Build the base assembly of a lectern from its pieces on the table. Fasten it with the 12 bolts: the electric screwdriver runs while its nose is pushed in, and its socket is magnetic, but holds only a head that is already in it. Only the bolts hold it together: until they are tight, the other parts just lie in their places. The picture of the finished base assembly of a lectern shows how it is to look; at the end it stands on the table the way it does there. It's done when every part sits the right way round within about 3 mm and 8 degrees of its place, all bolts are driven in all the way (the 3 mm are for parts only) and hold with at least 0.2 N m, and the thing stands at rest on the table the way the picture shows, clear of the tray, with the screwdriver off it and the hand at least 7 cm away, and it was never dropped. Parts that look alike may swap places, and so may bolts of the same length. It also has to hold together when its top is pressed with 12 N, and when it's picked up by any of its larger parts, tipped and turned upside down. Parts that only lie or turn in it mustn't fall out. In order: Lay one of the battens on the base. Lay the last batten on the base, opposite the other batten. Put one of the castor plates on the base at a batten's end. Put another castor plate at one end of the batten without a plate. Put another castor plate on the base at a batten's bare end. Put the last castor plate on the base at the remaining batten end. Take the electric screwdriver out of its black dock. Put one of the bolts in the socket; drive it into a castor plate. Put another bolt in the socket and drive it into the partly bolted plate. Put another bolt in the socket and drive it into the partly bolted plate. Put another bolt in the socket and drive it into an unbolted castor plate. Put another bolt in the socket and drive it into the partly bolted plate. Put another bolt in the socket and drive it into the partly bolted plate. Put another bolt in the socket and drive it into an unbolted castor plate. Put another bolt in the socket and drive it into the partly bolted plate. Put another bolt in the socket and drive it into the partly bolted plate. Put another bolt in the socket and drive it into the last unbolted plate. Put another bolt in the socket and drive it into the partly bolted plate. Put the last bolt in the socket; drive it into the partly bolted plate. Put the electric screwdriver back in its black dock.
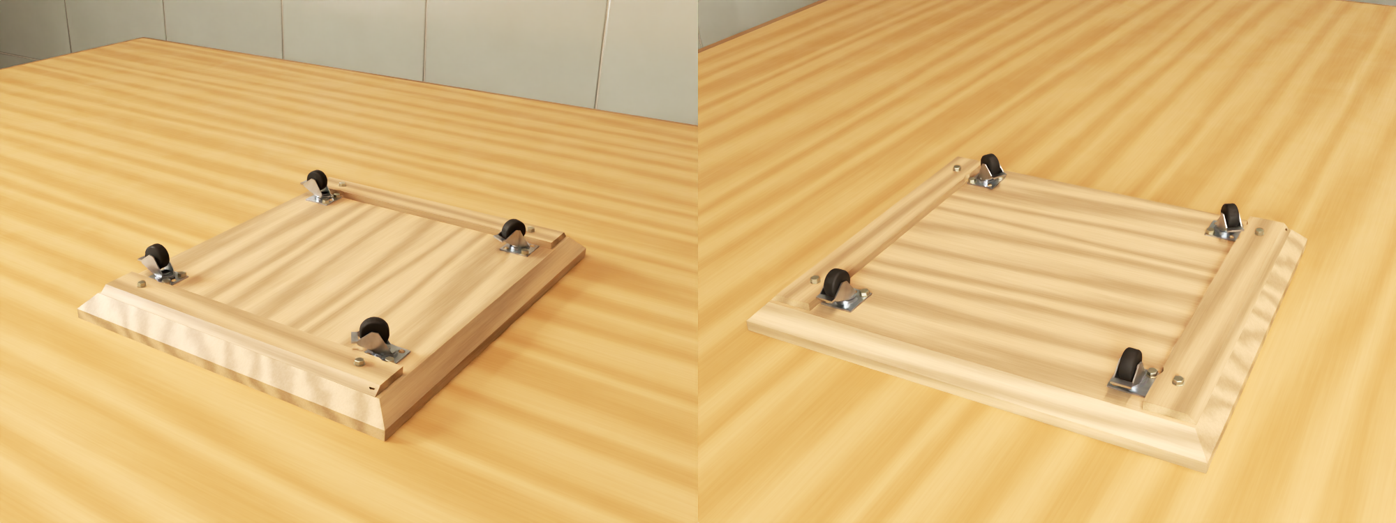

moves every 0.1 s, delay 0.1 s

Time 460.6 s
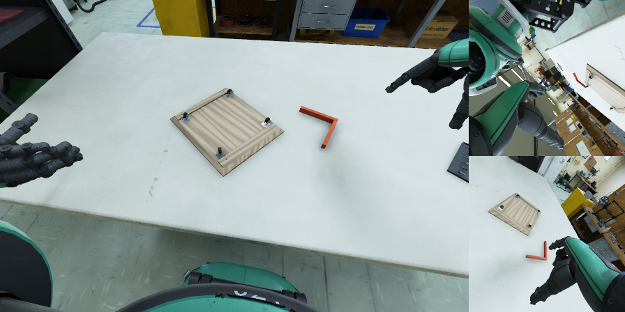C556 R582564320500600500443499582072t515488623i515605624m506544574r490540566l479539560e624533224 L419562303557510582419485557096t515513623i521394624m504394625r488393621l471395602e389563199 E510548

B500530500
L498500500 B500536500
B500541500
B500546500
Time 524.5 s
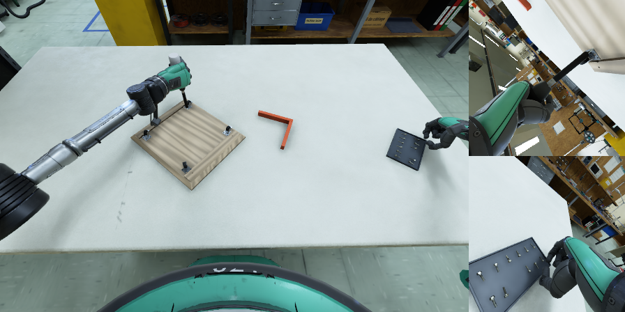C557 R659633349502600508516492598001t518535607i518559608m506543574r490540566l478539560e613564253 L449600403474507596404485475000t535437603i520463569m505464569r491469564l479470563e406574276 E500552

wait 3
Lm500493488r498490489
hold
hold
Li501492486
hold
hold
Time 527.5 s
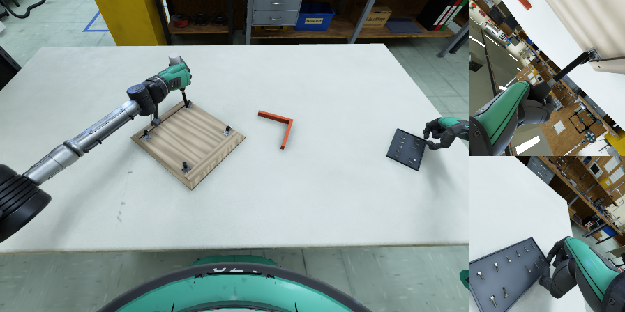C557 R659633349502600508516492598001t518535607i518559608m506543574r490540566l478539560e613564253 L449600404474506596404485475000t535437603i520463569m506464569r491468566l479470563e406575276 E500552

L501501501r499491487
L499500501i501492486
L498500500
L498500499
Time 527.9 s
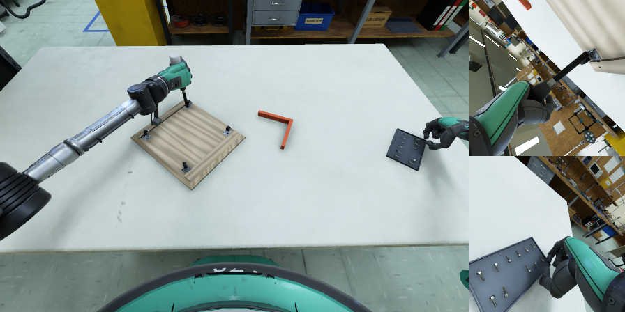C557 R659633349502600508516492598001t518535607i518559608m506543574r490540566l478539560e613564253 L450600404474507596404485475000t535437603i520463569m505464569r491468565l479470562e406574276 E500552

L498500498m500493488
L499500498
L501500498
L502499499
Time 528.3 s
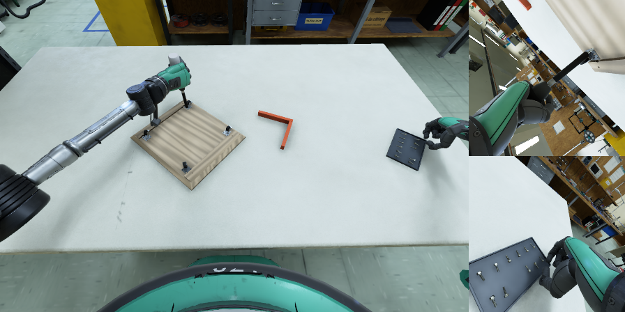C557 R659633349502600508516492598001t518535607i518559608m506543574r490540566l478539560e613564254 L449600403474507596404486475000t535437603i520463569m505464569r491469564l479470562e406575276 E500552

L502499501l500490487
L501499502
L500499502
Lm501493488
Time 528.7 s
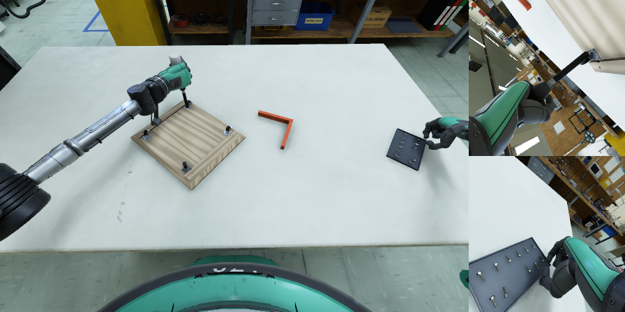C557 R659633349502600508516492598001t518535607i518559608m506543574r490540566l478539560e613564253 L450600404474507596404485475000t535437603i520463569m505464569r491469564l479470563e406574276 E500552

L499500500
L499500499r499490489
hold
hold
Li501492486
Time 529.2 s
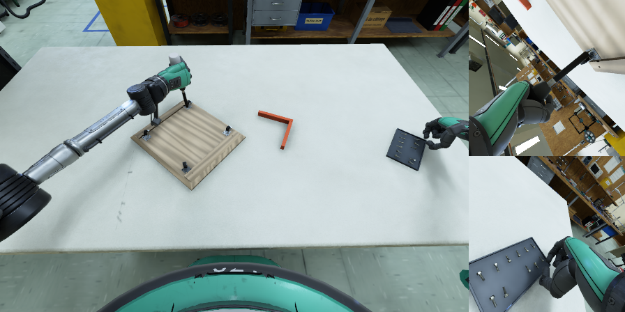C557 R659633349502600508516492598001t518535607i518559608m506543574r490540566l478539560e613564253 L449600404474507596404486475000t535437603i520463569m506464569r491469564l479470563e406575276 E500552

Lm500493488
hold
hold
hold
Lr499490490l499491486
Le504503497
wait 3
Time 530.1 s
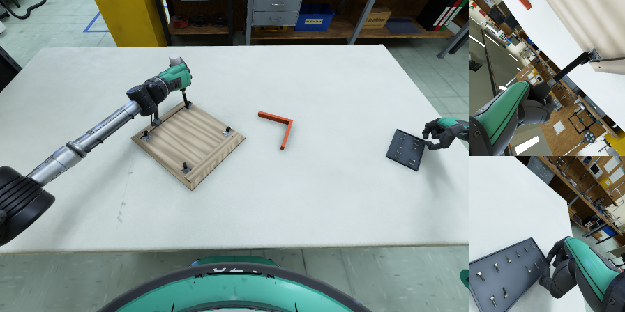C557 R659634350501600508516492598001t518535607i518559608m506543574r490540566l478539560e613565254 L450601404474507596404486475000t535437603i520463569m506464569r491469565l478470563e407576276 E500552

hold
L500498500
L500496500
L500495500
Lm499493488
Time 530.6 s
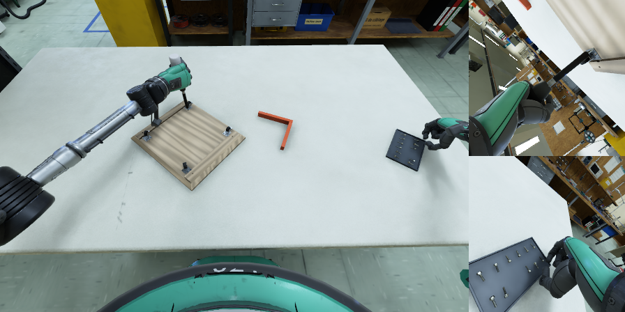C557 R659634350502600508516492598001t518535607i518559608m506543574r490540566l478539560e613565254 L449600404474507596404485475000t535437603i520463569m506464569r491469565l478470563e407576276 E500552

hold
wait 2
Lm500493488
L500499499
L499499498
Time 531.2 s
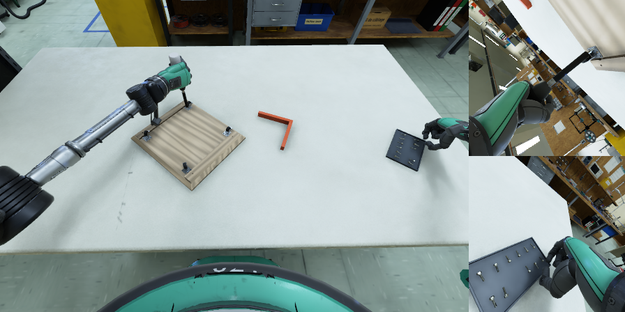C557 R659634350502600508516492598001t518535607i518559608m506543574r490540566l478539560e613565254 L450600404474506596404485475000t535437603i520463569m505464569r491469565l478470563e407576275 E500552

L499500498
L499501498l500491486
L500501499
hold
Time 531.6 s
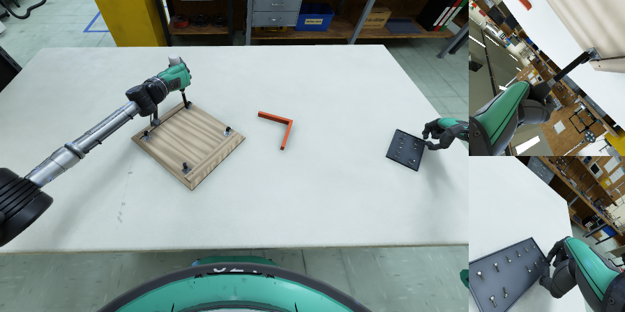C557 R659634350502600508516492598001t518535607i518559608m506543574r490540566l478539560e613565254 L449600403474506596404485475000t535437603i520463569m505464569r491469565l479470563e407576275 E500552

L500500500
L500500499
L501501499m501493488
hold
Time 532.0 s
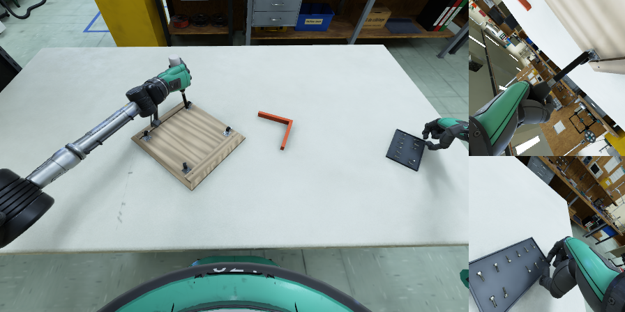C557 R659634350502600508516492598001t518535607i518559608m506543574r490540566l478539560e613565254 L449601403474506596404485475000t535437603i520463569m505464569r491469565l479470563e407577275 E500552

L501501501
hold
L499501501
Lm500493488
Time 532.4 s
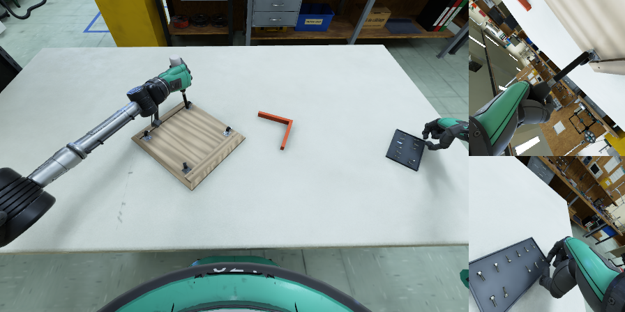C557 R659634350502600508516492598001t518535607i518559608m506543574r490540566l478539560e613565254 L449601404474507596404485475000t535437603i520463569m506464569r491469565l479470563e407576276 E500552

L498501499
L498500498
L499500498
hold
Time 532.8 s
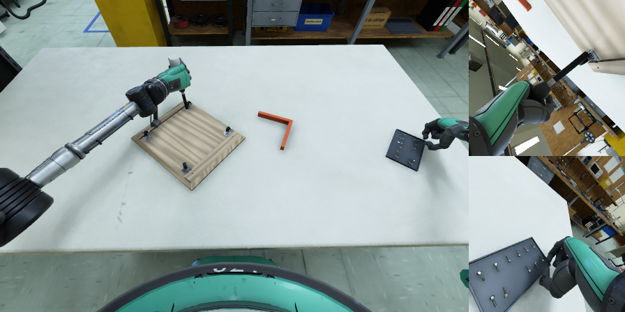C557 R659634350502600508516492598001t518535607i518559608m506543574r490540566l478539560e613565254 L449601403474507596404486475000t535437603i520463569m506464569r491469565l479470563e407576275 E500552

L502500499
L502500500
L502500502
L500500502
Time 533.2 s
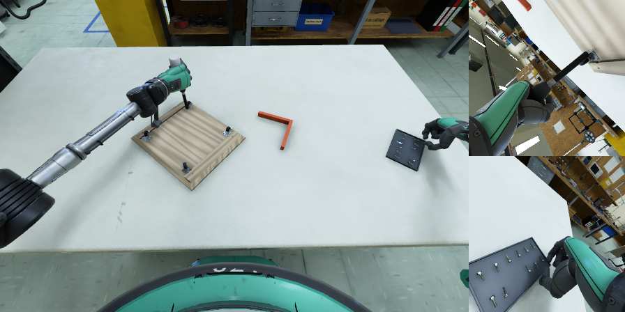C557 R659634350502600508516492598001t518535607i518559608m506543574r490540566l478539560e613565254 L450601403474507596404485475000t535437603i520463569m506464569r491469565l479470563e407576275 E500552

L499499501
L498499500
L499499499
hold
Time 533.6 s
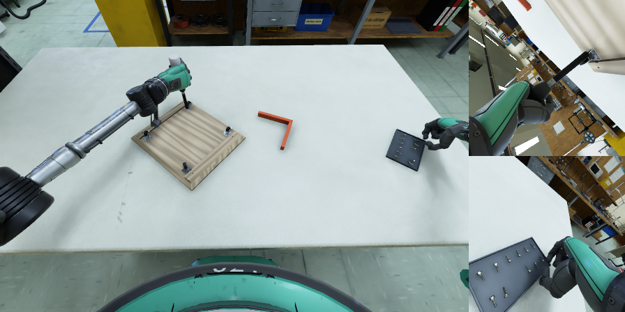C557 R659634350502600508516492598001t518535607i518559608m506543574r490540566l478539560e613565254 L449601403474507596404485475000t535437603i520463569m506464569r491469565l479470563e407576275 E500552

hold
Lm499493488
L500500500
hold
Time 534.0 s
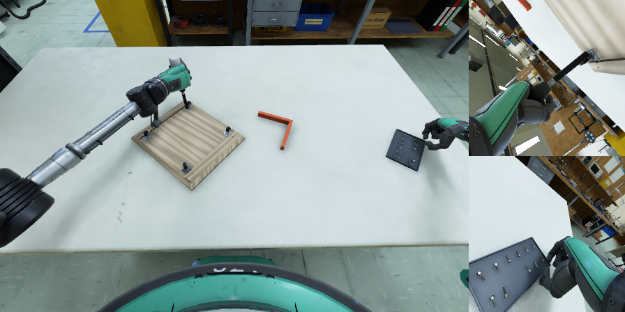C557 R659634350502600508516492598001t518535607i518559608m506543574r490540566l478539560e613565254 L449601403474507596404486475000t535437603i520463569m505464569r491469565l479470563e407576275 E500552

Lr498490490
Lm500493488l500490487
hold
hold
hold
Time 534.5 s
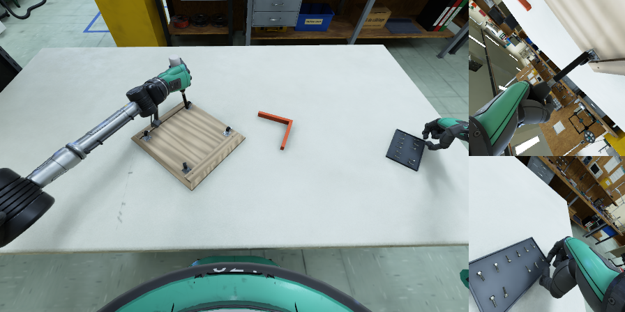C557 R659634350502600508516492598001t518535607i518559608m506543574r490540566l478539560e613565254 L449601403474507596404486475000t535437603i520463569m505464569r490469565l479470563e407576275 E500552

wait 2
Lm501493488r499490489l500491486
L500498500
L500496500
L500494500
hold
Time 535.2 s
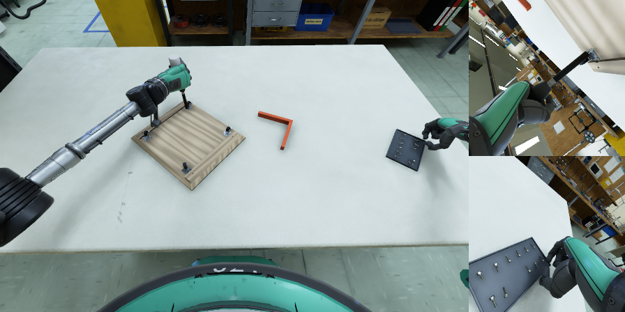C557 R659634350502600508516492598001t518535607i518559608m506543574r490540566l478539560e613565254 L449600403474507596404485475000t535437603i520463569m506464569r491469565l479470563e407576275 E500552

Lm500493488
hold
hold
Lr499490489l499491486
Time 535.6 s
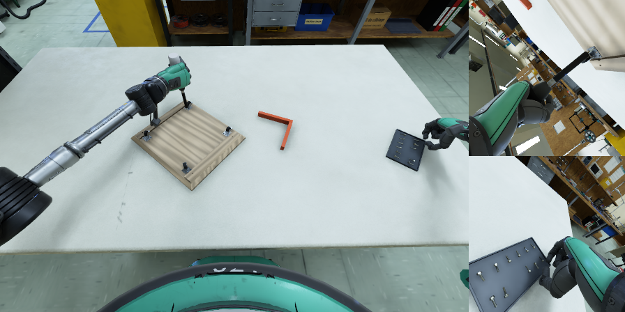C557 R659634350502600508516492598001t518535607i518559608m506543574r490540566l478539560e613565254 L449600403474506596404485475000t535437603i520463569m506464569r491469565l478470563e406576275 E500552

hold
L501499501
L502500503
L502500502
L500501500
hold
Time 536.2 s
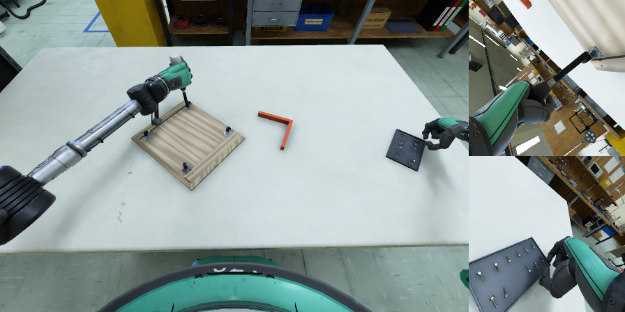C557 R659634350502600508516492598001t518535607i518559608m506543574r490540566l478539560e613565254 L450600404474506596404485475000t535437603i520463569m506464569r491469565l478470563e408576276 E500552

L500501500
hold
L501500499
L501500499
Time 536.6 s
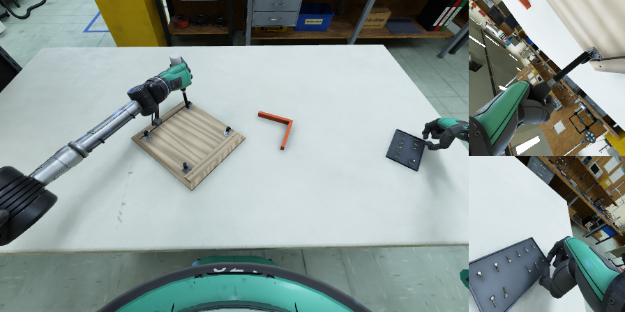C557 R659634350502600508516492598001t518535607i518559608m506543574r490540566l478539560e613565254 L450601404474506596404485475000t535437603i520463569m506464569r491469565l478470563e408576276 E500552

L501501500
Ll500491486
L500501501
L499501501
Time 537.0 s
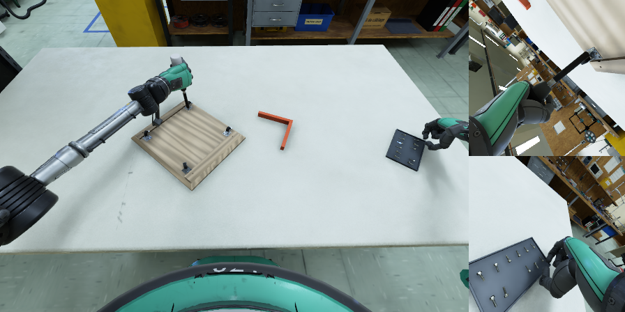C557 R659634350502600508516492598001t518535607i518559608m506543574r490540566l478539560e613565254 L450601405474506596404485475000t535437603i520463569m506464569r491469565l479470563e408576276 E500552

L498500499m499493488r499490490
hold
L500498498
Lm500493488
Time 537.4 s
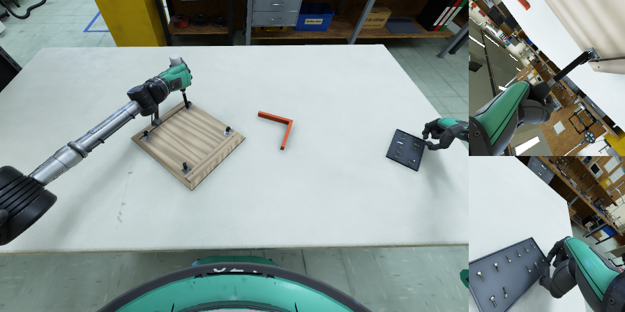C557 R659634350502600508516492598001t518535607i518559608m506543574r490540566l478539560e613565254 L449601404474507596404485475000t535437603i520463569m505464569r491469565l479470563e408576275 E500552

L501499499
L502500500
L502501501
L501500501
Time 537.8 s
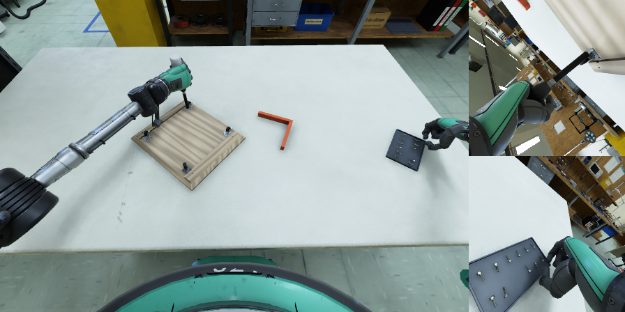C557 R659634350502600508516492598001t518535607i518559608m506543574r490540566l478539560e613565254 L450601404474506596404485475000t535437603i520463569m505464569r491469565l479470563e409577276 E500552

L499500501
hold
L499500499
hold
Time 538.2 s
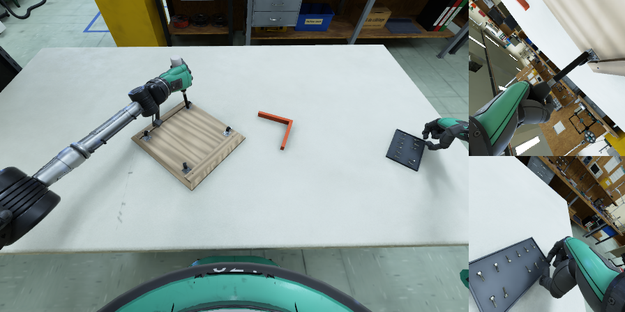C557 R659634350502600508516492598001t518535607i518559608m506543574r490540566l478539560e613565254 L450602405474506596404485475000t535437603i520463569m505464569r491469565l479470563e409577276 E500552

L500500499
L500501499
L500501499m501493488
hold
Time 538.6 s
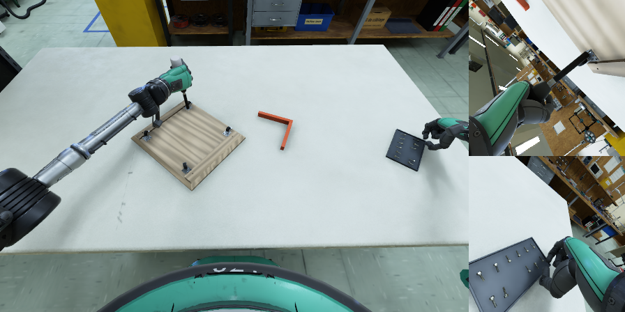C557 R659634350502600508516492598001t518535607i518559608m506543574r490540566l478539560e613565254 L450602404474506596404485475000t535437603i520463569m505464569r491469565l479470563e409577275 E500552

hold
hold
Lm500493488
Lr499490489
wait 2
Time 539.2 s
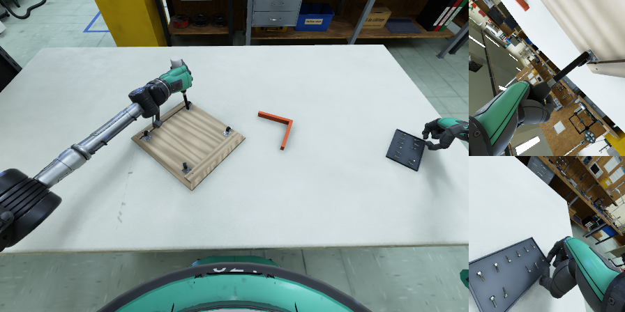C557 R659634350502600508516492598001t518535607i518559608m506543574r490540566l478539560e613565254 L450602404474506596404485475000t535437603i520463569m506464569r491469565l479470563e409577275 E500552

hold
Li500492486
L500500500
L500502500
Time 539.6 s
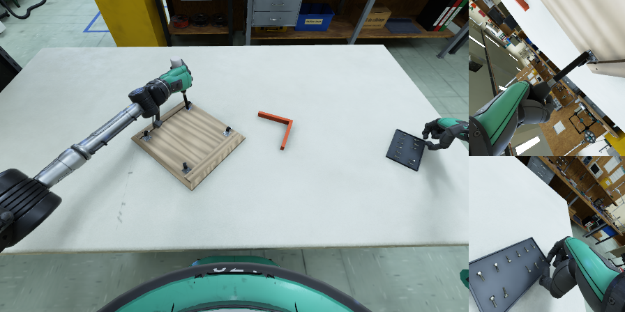C557 R659634350502600508516492598001t518535607i518559608m506543574r490540566l478539560e613565254 L450603404474506596404485475000t535437603i519463569m506464569r491469565l479470563e409577275 E500552

L500504500
L500505500i501492486m500493488
Ll501490487
hold
